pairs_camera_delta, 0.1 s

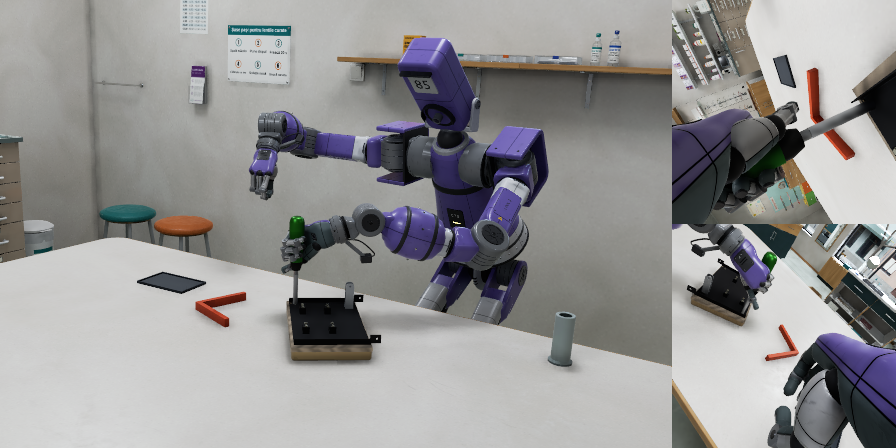R -188 -64 1806, -4 97 22, -17 21 -96, 6, tips 18 32 106, 18 62 108, 7 43 74, -10 40 66. L -125 84 1467, -66 47 -59, 70 10 -70, 0, tips 65 -95 79, 21 -31 72, 5 -28 60, -11 -25 53. Base. Camera 1324, 4 -97 -23

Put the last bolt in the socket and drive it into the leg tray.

R: position x=+0 y=+0 z=+0 rotation rx=+0.0 ry=+0.0 rz=-0.1 grip=-1 thumb thumb_x=+0 thumb_y=+0 thumb_z=+0 index index_x=+0 index_y=+0 index_z=-1 middle middle_x=+0 middle_y=+0 middle_z=-1 ring ring_x=+0 ring_y=+0 ring_z=+0 | L: position x=+0 y=+8 z=+2 rotation rx=-0.2 ry=-0.1 rz=-0.1 thumb thumb_x=-1 thumb_y=+0 thumb_z=+1 index index_x=+1 index_y=+0 index_z=-6 middle middle_x=+0 middle_y=-4 middle_z=-2 ring ring_x=-1 ring_y=-4 ring_z=-3 | base forward=+0 left=+0 turn_left=+0.0
